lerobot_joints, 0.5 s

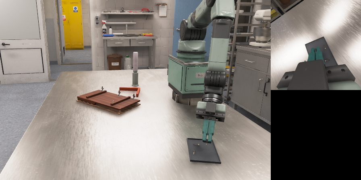R joints -86 61 -7 106 22 -25 1, 156 539 54, 33 56 -76, 86 -50 0, 6. Camera 513 1210 443, -16 -94 -29, -99 16 0
{"j1.pos": -85.5, "j2.pos": 60.7, "j3.pos": -7.5, "j4.pos": 105.6, "j5.pos": 22.0, "j6.pos": -25.4, "j7.pos": 1.1, "grip.pos": 7}

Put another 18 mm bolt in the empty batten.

{"j1.pos": -62.1, "j2.pos": 51.1, "j3.pos": 3.5, "j4.pos": 114.7, "j5.pos": -3.9, "j6.pos": -13.4, "j7.pos": -3.6, "grip.pos": 6}
